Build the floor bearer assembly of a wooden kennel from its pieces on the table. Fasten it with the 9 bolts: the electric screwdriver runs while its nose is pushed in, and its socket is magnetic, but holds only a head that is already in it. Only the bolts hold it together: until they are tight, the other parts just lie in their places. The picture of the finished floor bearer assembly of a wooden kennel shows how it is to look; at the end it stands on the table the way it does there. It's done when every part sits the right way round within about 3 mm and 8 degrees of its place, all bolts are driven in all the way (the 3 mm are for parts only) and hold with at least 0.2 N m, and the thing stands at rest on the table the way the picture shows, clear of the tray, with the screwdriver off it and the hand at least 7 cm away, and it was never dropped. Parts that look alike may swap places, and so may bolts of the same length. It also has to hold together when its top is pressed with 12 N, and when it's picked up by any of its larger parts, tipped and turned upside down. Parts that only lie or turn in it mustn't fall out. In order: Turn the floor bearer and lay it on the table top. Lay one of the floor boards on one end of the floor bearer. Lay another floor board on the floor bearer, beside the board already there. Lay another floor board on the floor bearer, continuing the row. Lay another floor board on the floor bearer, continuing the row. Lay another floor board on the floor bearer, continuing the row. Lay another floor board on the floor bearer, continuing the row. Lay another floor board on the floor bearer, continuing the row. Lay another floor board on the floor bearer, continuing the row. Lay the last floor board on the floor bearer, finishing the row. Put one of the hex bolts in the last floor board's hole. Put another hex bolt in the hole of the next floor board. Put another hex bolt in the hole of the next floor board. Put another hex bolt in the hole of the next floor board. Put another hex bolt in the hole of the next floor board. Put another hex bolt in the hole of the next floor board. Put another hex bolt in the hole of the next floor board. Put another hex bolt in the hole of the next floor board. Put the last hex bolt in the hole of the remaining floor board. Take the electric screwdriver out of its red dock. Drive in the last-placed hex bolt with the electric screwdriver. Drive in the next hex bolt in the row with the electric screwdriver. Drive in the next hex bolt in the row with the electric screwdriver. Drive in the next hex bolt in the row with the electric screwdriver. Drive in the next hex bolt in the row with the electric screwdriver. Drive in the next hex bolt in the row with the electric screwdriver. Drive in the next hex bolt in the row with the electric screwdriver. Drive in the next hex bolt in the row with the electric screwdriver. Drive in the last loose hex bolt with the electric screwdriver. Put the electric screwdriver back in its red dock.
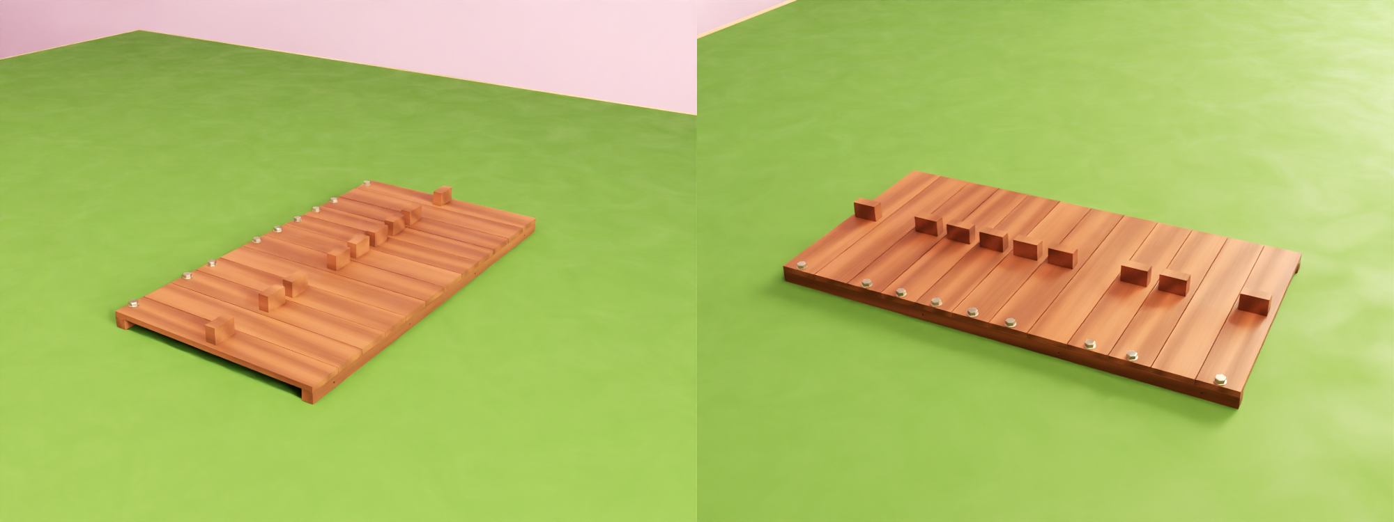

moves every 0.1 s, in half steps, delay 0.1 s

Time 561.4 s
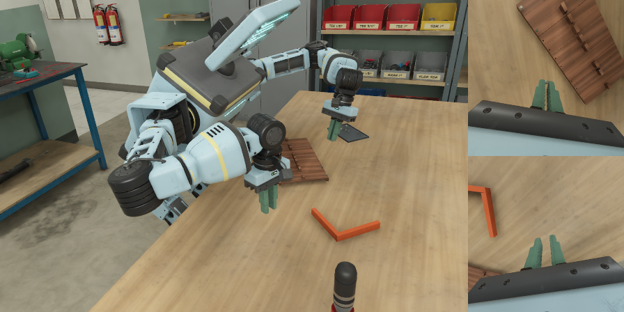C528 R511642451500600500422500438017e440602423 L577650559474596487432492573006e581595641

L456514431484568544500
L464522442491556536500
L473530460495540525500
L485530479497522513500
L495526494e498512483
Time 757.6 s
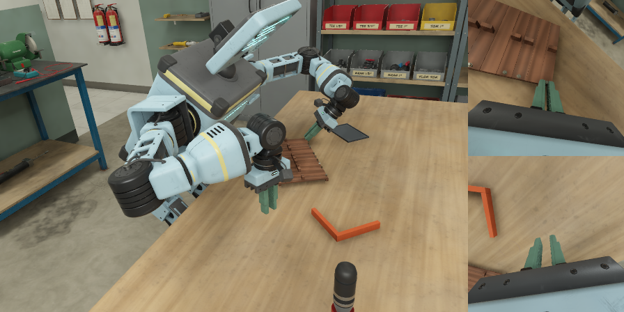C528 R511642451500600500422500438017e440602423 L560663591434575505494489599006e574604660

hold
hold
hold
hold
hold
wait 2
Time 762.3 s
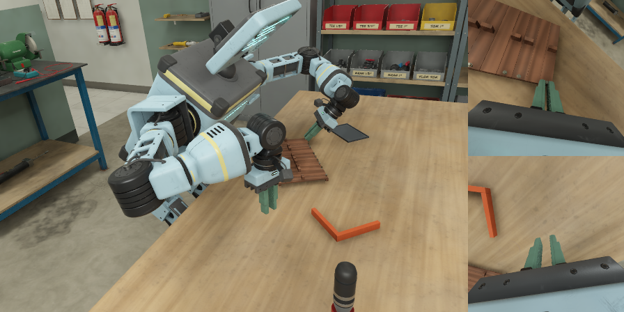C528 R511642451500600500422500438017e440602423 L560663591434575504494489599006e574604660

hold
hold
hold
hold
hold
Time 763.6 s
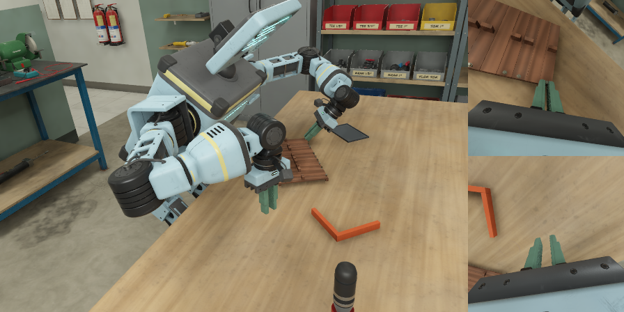C528 R511642451500600500422500438017e440602423 L560663591434575504494489599006e574604660

hold
hold
hold
hold
hold
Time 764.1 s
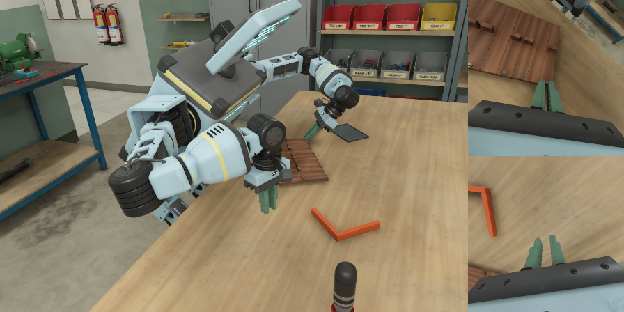C528 R511642451500600500422500438017e440602423 L560663591434575504494489599006e574604660

hold
hold
hold
hold
hold
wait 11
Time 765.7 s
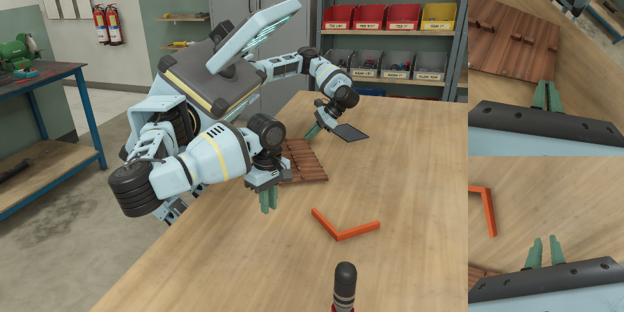C528 R511642451500600500422500438017e440602423 L560663591434575504494489599006e574604660

hold
hold
hold
hold
hold
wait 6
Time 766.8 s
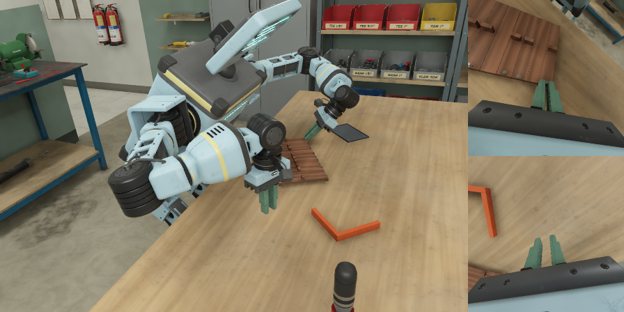C528 R511642451500600500422500438017e440602423 L560663591434575504494489599006e574604660

hold
hold
hold
hold
hold
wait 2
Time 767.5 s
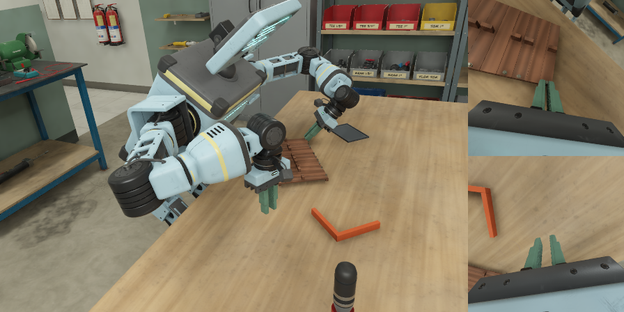C528 R511642451500600500422500438017e440602423 L560663591434575504494489599006e574604660

hold
hold
hold
hold
hold
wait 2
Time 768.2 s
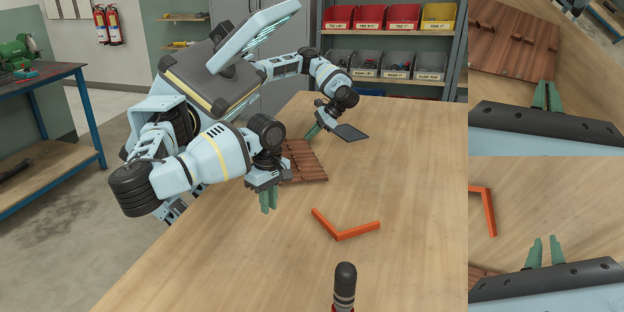C528 R511642451500600500422500438017e440602423 L560663591434575504494489599006e574604660

hold
hold
hold
hold
hold
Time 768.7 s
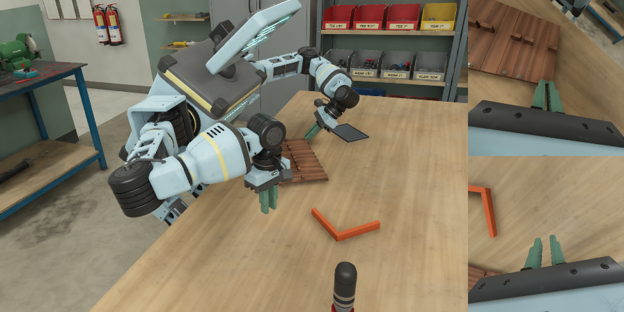C528 R511642451500600500422500438017e440602423 L560663591434575504494489599006e574604660

hold
hold
hold
hold
hold
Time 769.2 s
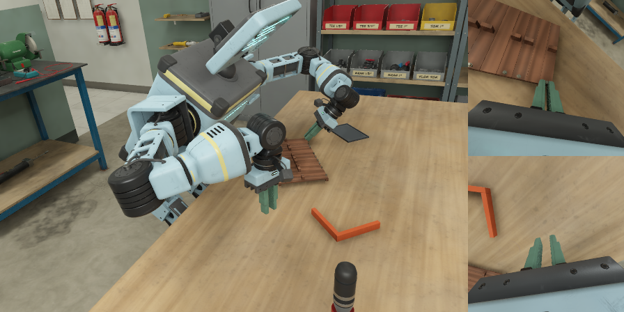C528 R511642451500600500422500438017e440602423 L560663591434575504494489599006e574604660

hold
hold
hold
hold
hold
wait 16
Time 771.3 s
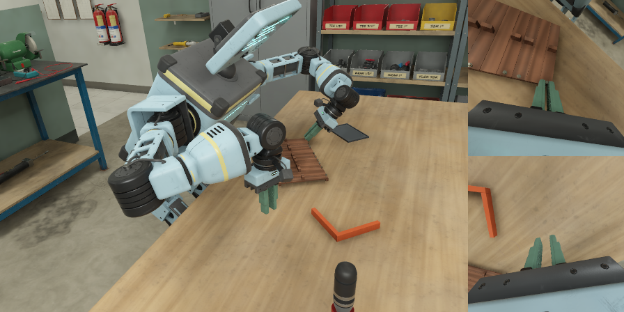C528 R511642451500600500422500438017e440602423 L560663591434575504494489599006e574604660

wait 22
R500496500
R500480500 L500502500
R500460500 L500504500500500500514
R500434500 L500504500500500500507
R500412500
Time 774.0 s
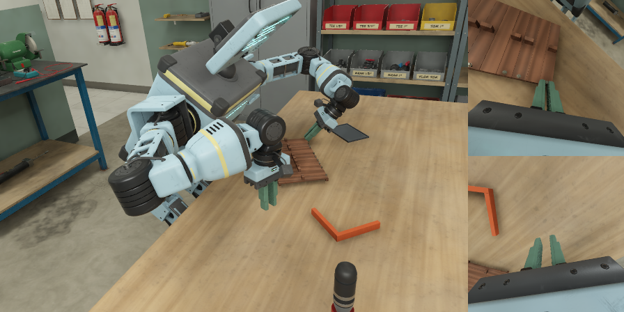C528 R511638451500600500422500438017e441601423 L560663591434575505494489599006e574604660

R499402498
R500402496501496502506 L500500500
R505408479502482504500e522458507 L498486501
R514422461505464504513e511442512 L500470500
R518450444505444506500e507442514 L503456501501500497500e495482507
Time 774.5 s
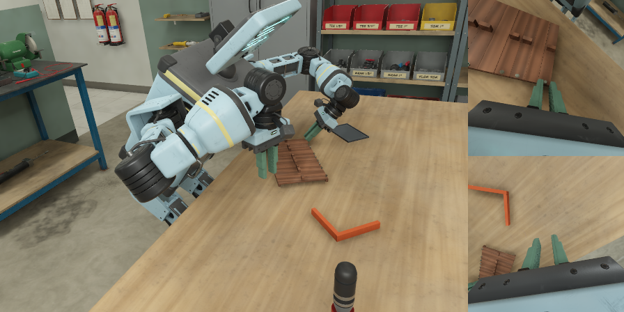C528 R511613449499600500425500434023e447592425 L560662591434575504494489599013e573604660

R520474429505432509509e509450513 L505450502499498494500
R523488421505424511500e519452515 L525448505498492479500
R525490420504422512508e527454518 L552450514500488460500
R526490419501420511500e538456521 L571454520501484444500
R528492418499422512506e542462521 L576466522502482438500
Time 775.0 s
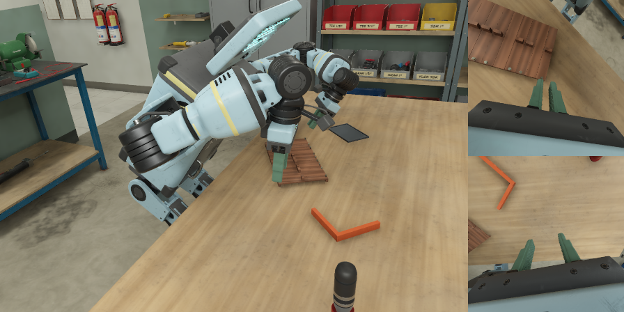C528 R517605430489599503477501403049e451578429 L566649592447585501487491599013e570598665

R528496418497420513500 L571476520503482440500
R530500418495418512505e549486518 L562484516503484449500
R529504416493416513500 L548492511505488462500
R529502416492416511500 L533492508504492473500
R529506416491418509500 L518494504501496484500
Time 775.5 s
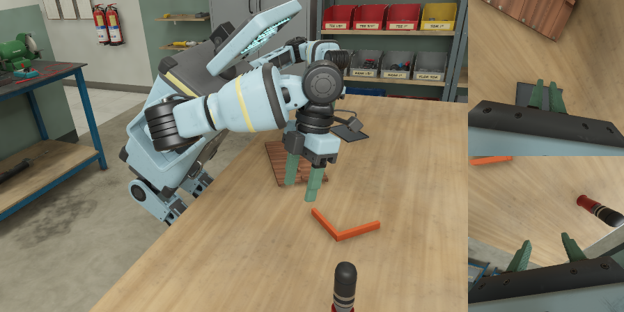C528 R524603409480597490549501413060e464572434 L583643597493600499470499595013e565595671

R529510416488418508500
R529512416486416507500
R529514416487416505505
R526516415486418503500e493512490
R526516415485418501500
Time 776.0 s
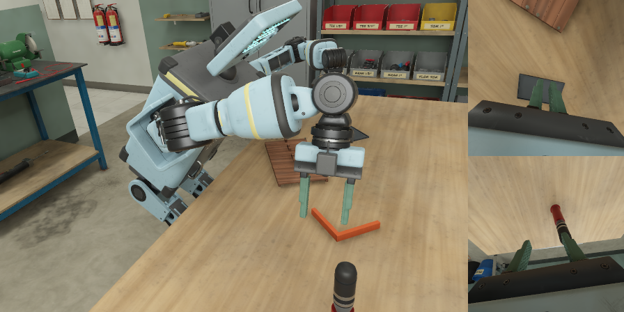C528 R531604387490594469596501471064e469575434 L585643598500600500468501595013e564595672

R526516424486424498497
R523516435487436497500
R518512452492452497500
R513510469495468498500
R507508483497482499500
